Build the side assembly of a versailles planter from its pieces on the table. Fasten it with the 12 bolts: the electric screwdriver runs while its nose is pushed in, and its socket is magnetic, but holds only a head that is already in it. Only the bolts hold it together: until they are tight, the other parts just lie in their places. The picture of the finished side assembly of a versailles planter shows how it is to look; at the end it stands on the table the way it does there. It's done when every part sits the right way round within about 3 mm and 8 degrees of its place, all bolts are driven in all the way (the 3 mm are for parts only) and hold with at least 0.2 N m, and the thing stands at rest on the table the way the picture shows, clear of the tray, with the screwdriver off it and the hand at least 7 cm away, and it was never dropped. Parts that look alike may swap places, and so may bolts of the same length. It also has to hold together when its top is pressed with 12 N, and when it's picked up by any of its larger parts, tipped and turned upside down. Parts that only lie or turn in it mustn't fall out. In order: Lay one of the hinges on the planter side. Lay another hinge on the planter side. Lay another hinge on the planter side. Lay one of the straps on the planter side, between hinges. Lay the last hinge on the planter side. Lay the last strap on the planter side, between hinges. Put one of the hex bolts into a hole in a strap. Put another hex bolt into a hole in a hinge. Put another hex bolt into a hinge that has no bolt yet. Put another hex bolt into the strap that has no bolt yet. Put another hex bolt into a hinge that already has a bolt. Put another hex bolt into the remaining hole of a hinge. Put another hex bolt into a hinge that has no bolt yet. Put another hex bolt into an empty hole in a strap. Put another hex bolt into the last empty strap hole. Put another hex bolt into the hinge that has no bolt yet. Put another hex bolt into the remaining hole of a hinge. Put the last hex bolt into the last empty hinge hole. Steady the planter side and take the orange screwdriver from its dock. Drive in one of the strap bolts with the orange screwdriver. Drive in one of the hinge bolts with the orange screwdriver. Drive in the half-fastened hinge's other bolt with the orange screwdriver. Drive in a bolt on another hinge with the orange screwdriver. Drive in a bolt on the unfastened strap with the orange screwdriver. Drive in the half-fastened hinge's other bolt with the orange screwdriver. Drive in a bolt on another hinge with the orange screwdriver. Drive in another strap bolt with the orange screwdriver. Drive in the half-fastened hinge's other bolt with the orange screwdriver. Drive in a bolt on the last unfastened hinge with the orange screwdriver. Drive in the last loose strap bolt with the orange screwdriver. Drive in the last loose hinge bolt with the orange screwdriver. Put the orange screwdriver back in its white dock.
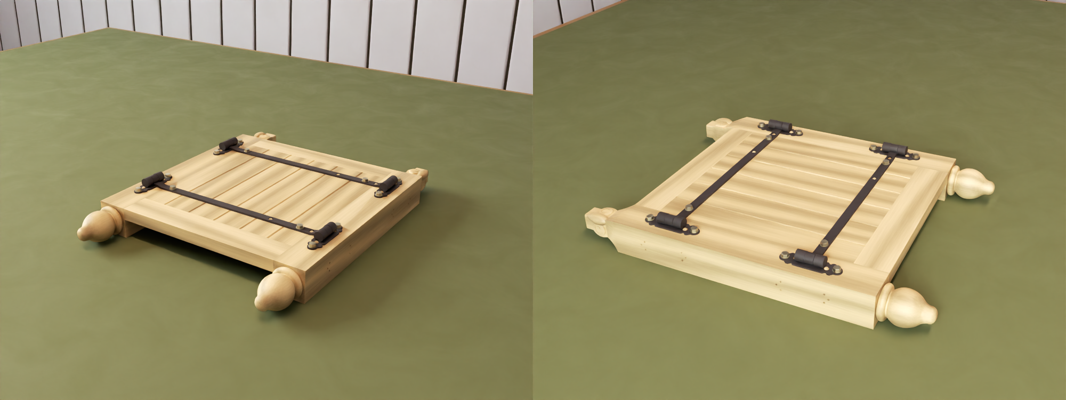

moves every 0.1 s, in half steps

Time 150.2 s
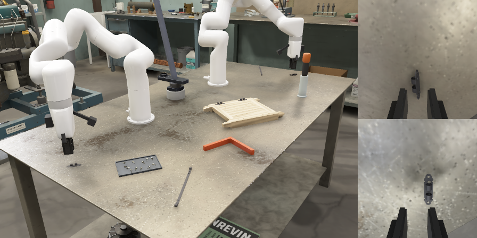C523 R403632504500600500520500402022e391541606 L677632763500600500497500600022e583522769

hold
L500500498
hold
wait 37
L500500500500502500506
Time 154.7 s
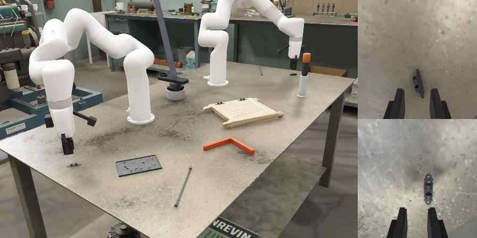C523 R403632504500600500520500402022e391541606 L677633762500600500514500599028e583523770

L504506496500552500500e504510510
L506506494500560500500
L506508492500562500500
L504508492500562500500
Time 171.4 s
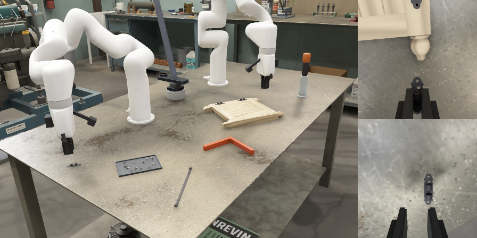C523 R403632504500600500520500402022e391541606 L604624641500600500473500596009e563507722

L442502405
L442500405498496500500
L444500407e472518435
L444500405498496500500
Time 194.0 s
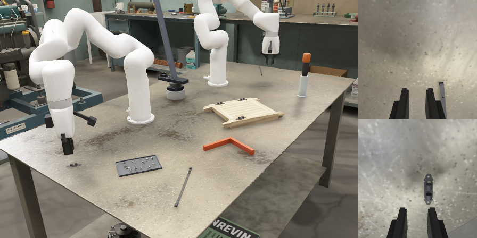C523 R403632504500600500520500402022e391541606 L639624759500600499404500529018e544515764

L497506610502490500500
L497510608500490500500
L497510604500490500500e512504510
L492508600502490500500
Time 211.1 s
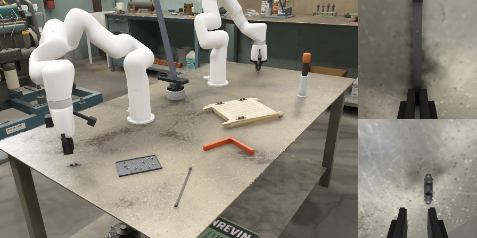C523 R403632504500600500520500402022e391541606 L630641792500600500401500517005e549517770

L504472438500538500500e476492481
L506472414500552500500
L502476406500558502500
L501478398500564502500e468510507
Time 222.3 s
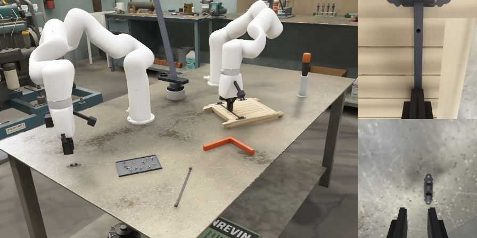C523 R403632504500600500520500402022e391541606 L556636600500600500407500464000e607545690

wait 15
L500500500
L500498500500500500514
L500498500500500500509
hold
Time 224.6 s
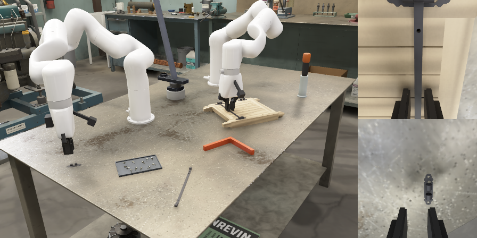C523 R403632504500600500520500402022e391541606 L556636601500600500407500464015e607545690

L500486502
L498476506
L494470512
L492476516
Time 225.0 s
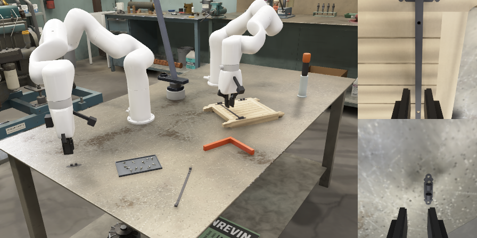C523 R403632504500600500520500402022e391541606 L556632602500600499407500464015e607543692

L492482516
L494492516
L494498514
L494498510
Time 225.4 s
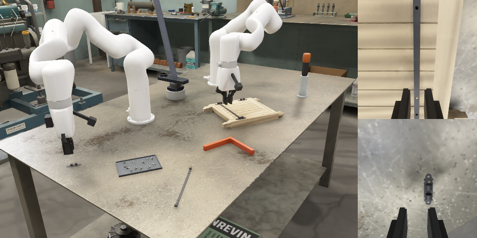C523 R403632504500600500520500402022e391541606 L554629605500600499407500464015e607541694

hold
hold
hold
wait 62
L500498500
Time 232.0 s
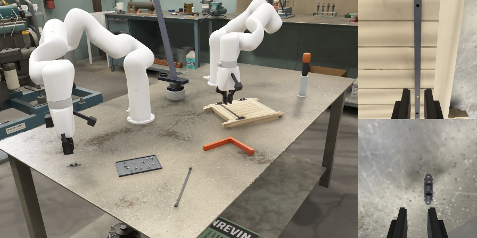C523 R403632504500600500520500402022e391541606 L554629606500600500407500464015e607540694

L502486502
L504468502
L508444504
L518426508500498500540
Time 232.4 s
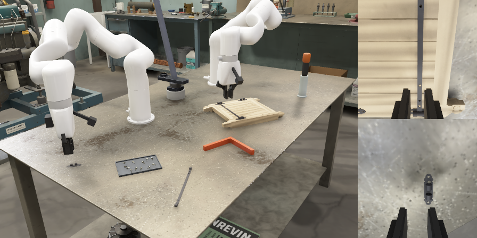C523 R403632504500600500520500402022e391541606 L555623606500600499407500465015e607538697

L534416513500494500540
L549412523502492500540
L561410533502492500540
L569414540502490500535
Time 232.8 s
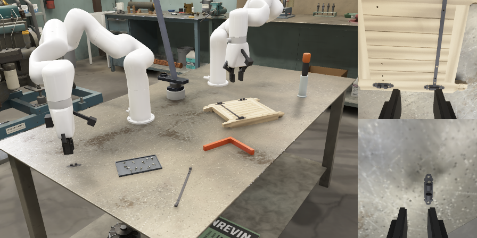C523 R403632504500600500520500402022e391541606 L566603612500600499409500459040e608532708

L577426544502488500500
L583432544502488500500
L589442546502488500500e514500564
L587446548502488500500
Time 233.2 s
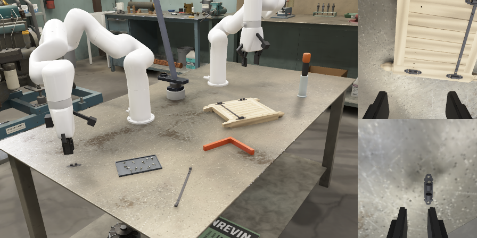C523 R403632504500600500520500402022e391541606 L583589621500600499412500452062e610530723

L589454550502488500500
L589456548502488500500
L595462550502486500500e505508550
L599462554502486500500
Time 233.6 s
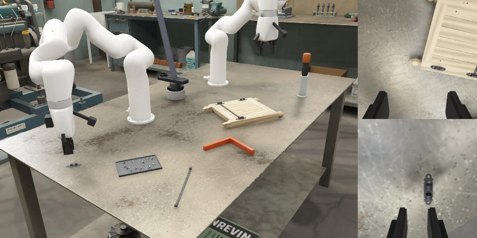C523 R403632504500600500520500402022e391541606 L600581630501600499417500445062e612531736

L597470556502486500500
L595472556502486500500
L597478554502486500500e501510536
L601478554500486500500
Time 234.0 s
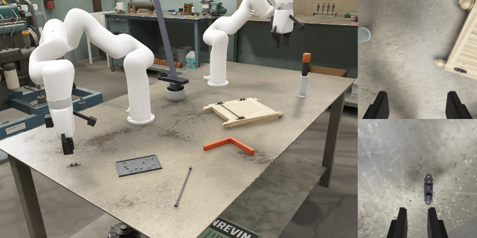C523 R403632504500600500520500402022e391541606 L623574643500600499423500436062e611533746

L599484554502486500500
L595488554502486500500
L595494554502486500500e501510522
L599502558500486500500
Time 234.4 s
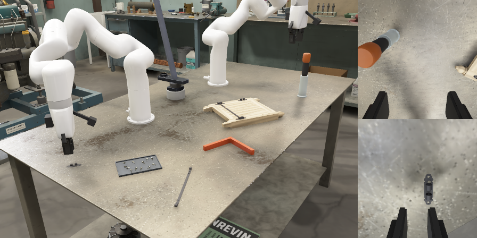C523 R403632504500600500520500402022e391541606 L644572655500600500430500428062e611534751

L591516552500488500500
L581522542500488500500
L563530534502490500500
L545530523500494498500
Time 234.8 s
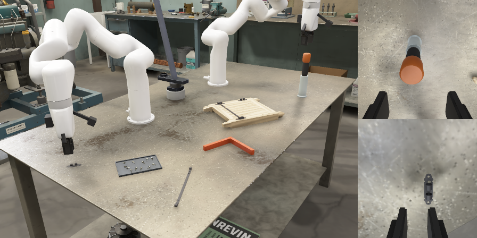C523 R403632504500600500520500402022e391540606 L659577664500600500436500423062e612537755

L522528511500498498500
L514526508500498500500
L506520502
L504514500
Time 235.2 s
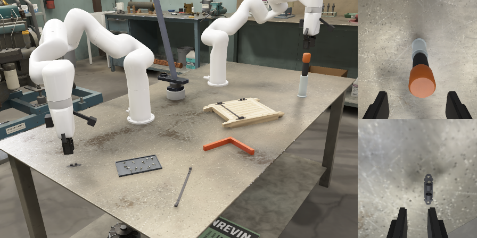C523 R403632504500600500520500402022e391540606 L662582665500600500437499423062e613539756

hold
L500502500
hold
L500500500
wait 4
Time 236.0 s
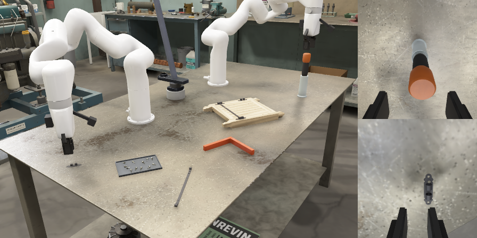C523 R403632504500600500520500402022e391540606 L662583665500600500437500423062e613539757

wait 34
R502504498
R508512492500498500500
R512522488500496500500
R514530486500496500500
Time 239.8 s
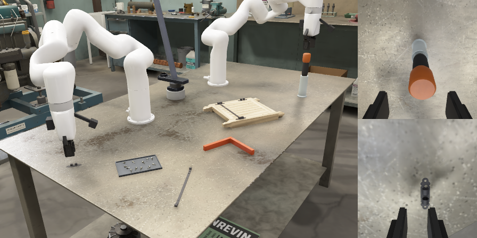C523 R404634503500600500521500402022e391541604 L662583665500600500437500423062e613539757

R510534488500496500500
R510528490
R506522496
R504518498
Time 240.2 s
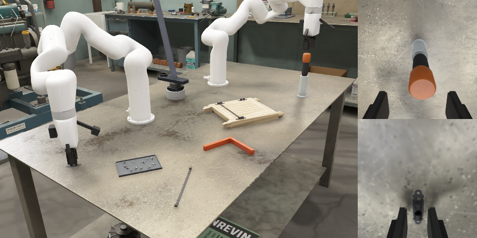C523 R406641501500600500524500403022e389544600 L662583665500600500437500423062e613539757

R502514500
R500510500
R498508500
hold
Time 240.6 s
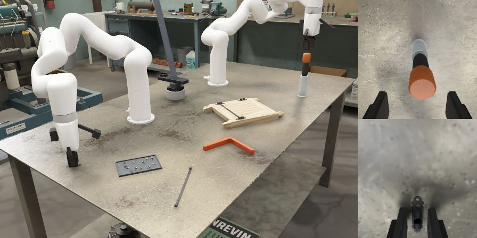C523 R406643501500600500524500403022e389544599 L662583665500600500437500423062e613539757

R498502498
R500502498500500500478
R500502500
hold
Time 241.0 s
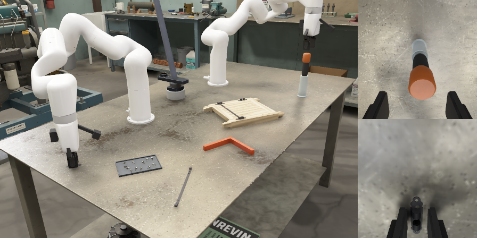C523 R406644500500600500524500403022e389545598 L662583665500600500437500423062e613539757

hold
hold
hold
hold
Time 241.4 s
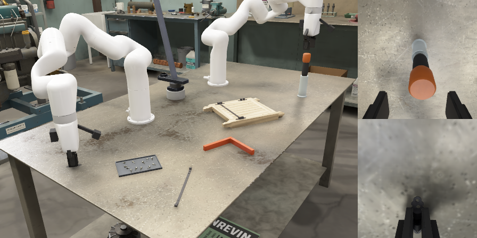C523 R406644500500600500524500403009e389545599 L662583665500600500437500423062e613539757

hold
hold
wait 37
R502490500
R508478500
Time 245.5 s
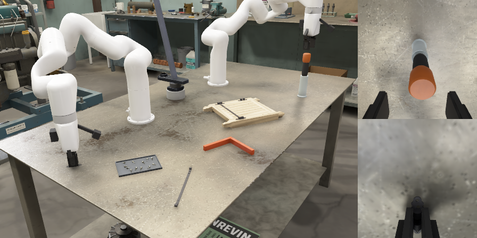C523 R406644500500600500524500403009e389544599 L662583665500600500437500423062e613539757

R526470497
R552468499
R580470496
R596474494500498500500
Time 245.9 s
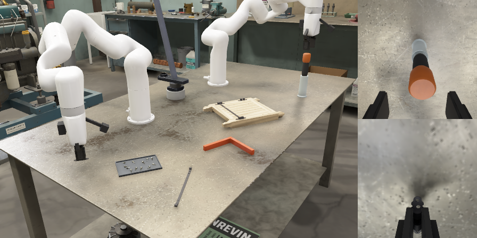C523 R416637500500600500524500403009e391541598 L662583665500600500437500423062e613539757

R606478497e511486470
R604478499500498500500
R602482503500498500500
R608484505
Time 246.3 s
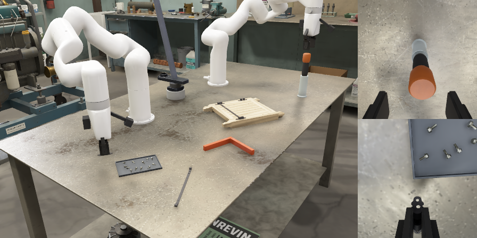C523 R438632500500600500525500403009e394537591 L662583665500600500437500423062e613539757

R606486509500498500500
R608486511e519490458
R606490513500498500500
R606492515
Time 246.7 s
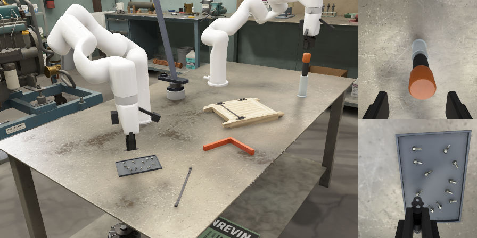C523 R458630502500600500526500403009e399534582 L662583665500600500437500423062e613539757

R604490515500498498500
R604490517500498498500
R610488517e539490445
R606490517500498500500
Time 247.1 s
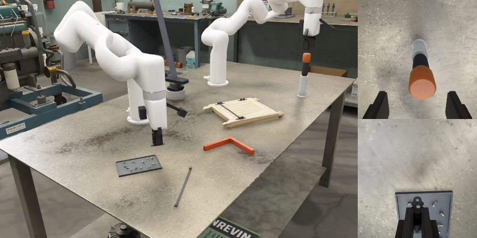C523 R484628506500600500527500404009e407531572 L662583665500600500437500423062e613539757

R603494521500498500500
R607496529500496498500
R603496533
R603496537e557494457
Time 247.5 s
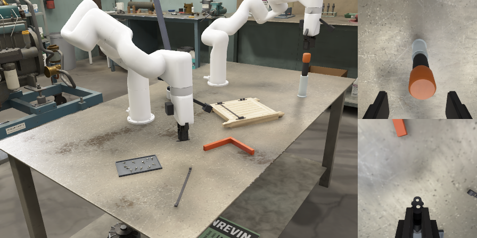C523 R506627512500600500529500404009e418529561 L662583665500600500437500423062e613539757

R601492542500498500500
R601490544500498500500
R601490548
R597494550500496498500
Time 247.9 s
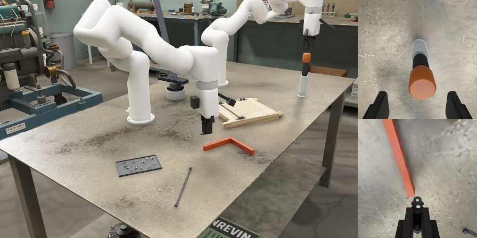C523 R525625520500600500530500405009e432527554 L662583665500600500437500423062e613539757

R591496552e563502474
R593494556
R587496560498498500500
R588498564
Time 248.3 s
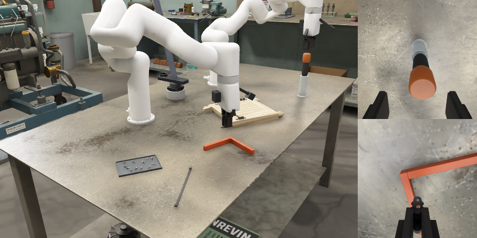C523 R547624533500600501532500405009e447527550 L662583665500600500437500423062e613539757

R582500568
R580502570500498498500
R582504578500496498500
R576506574
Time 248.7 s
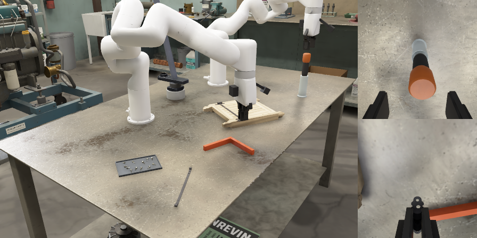C523 R564625548500600500533500406009e462528549 L662583665500600500437500423062e613539757

R574506578500498498500
R574506582500496498500
R568506582
R564506586
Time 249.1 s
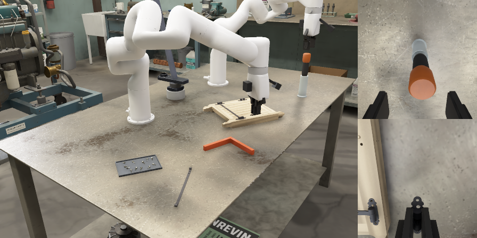C523 R579626565501600500535500406009e478532550 L662583665500600500437500423062e613539757

R558508585500498500500
R552510579
R544514567
R533512553500498498500
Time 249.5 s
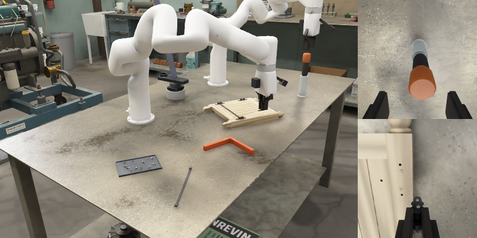C523 R589628580500600501536501407009e491536554 L662583665500600500437500423062e613539757

R523510535
R517510524
R510510516
R506510510
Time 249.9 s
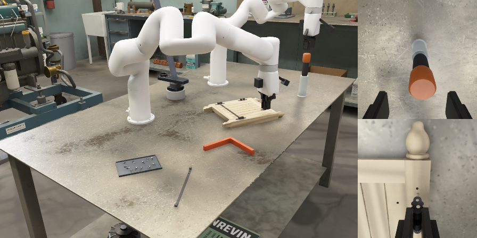C523 R594630588501600501537500407009e496538556 L662583665500600500437500423062e613539757

hold
R502502502
R500500498
hold
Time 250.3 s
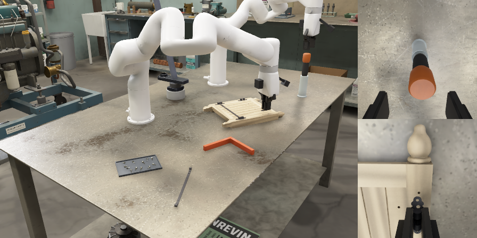C523 R594631589501600501537500407009e497539556 L662583665500600500437500423062e613539757

hold
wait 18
R500502500
R500506498
R498510498500502502500
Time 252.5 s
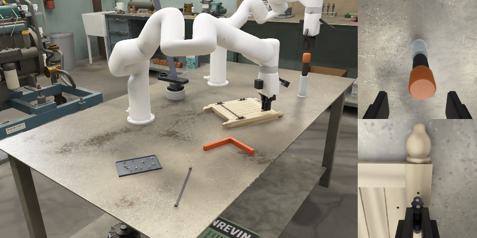C523 R594632588501600500536500407009e497539556 L662583665500600500437500423062e613539757

R498510498
R500508500
R500508498
R500508498
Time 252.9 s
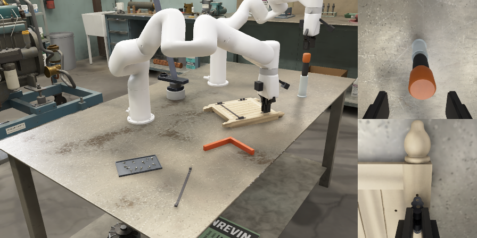C523 R594634588500600501536500407009e497540556 L662583665500600500437500423062e613539757

R500508500
R500508500
hold
R500502500
hold
R500502502
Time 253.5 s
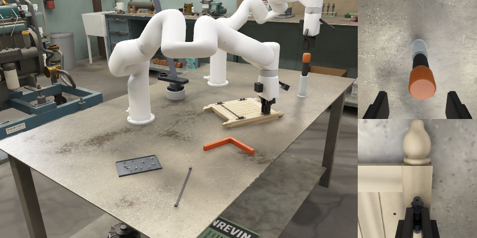C523 R594635588500600501536500407009e497541556 L662583665500600500437500423062e613539757

R500502502
R500502502
R500502500
hold
R500502498
hold
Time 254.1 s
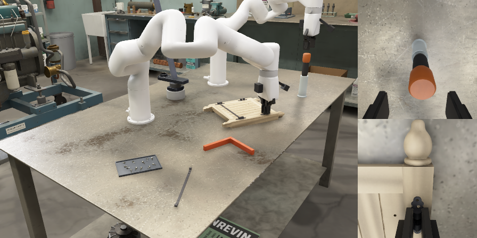C523 R594636588500600501536500407009e498541556 L662583665500600500437500423062e613539757

R500504498
R500506500
R498506500
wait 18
R498506500500500500514
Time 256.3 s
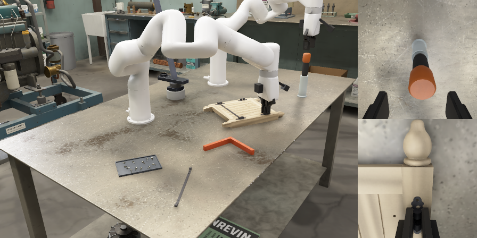C523 R594636588500600501536500407009e498541556 L662583665500600500437500423062e613539757

R498506500500500500508
hold
hold
R500498500
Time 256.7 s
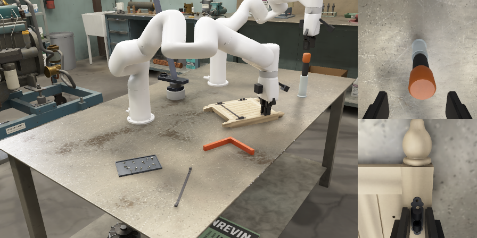C523 R594637588500600500536500407017e498541556 L662583665500600500437500423062e613539757

R500486500
R500474500
R500468498
R494478498
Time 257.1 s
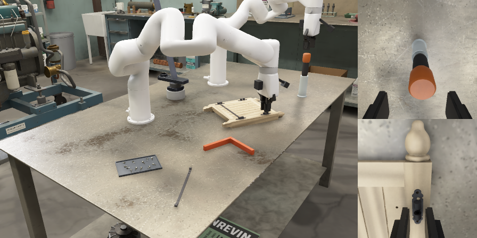C523 R594632588501600500536500407017e496539556 L662583665500600500437500423062e613539757

R490486496
R490492498
hold
hold
